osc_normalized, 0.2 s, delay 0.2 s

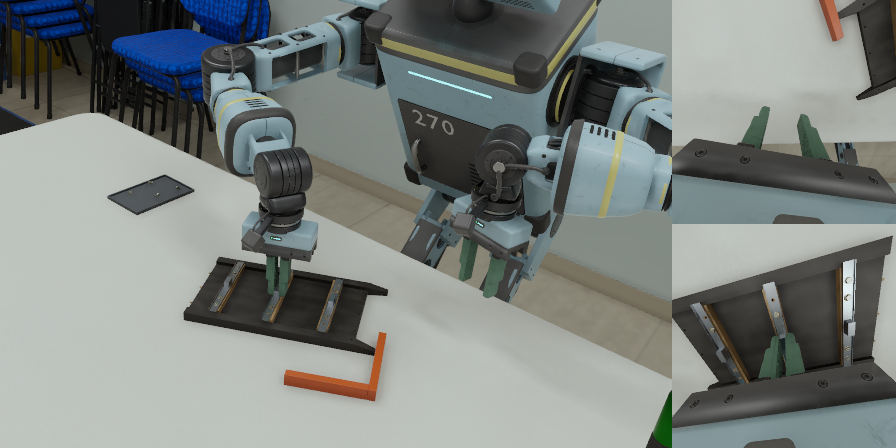R 543 -52 796, -1 0 -100, 46 -89 0, 7. L 403 226 878, -1 0 -100, -24 -97 0, 40. Base. Camera 1244 572 1461, -70 -51 -50, -63 77 8

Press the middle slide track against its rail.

[-0.002, 0.003, 0.006, -0.076, -0.047, 0.000, 1.00, 0.000, 0.000, 0.000, 0.000, 0.000, 0.000, 0.27, 0.000, 0.000, 0.000]
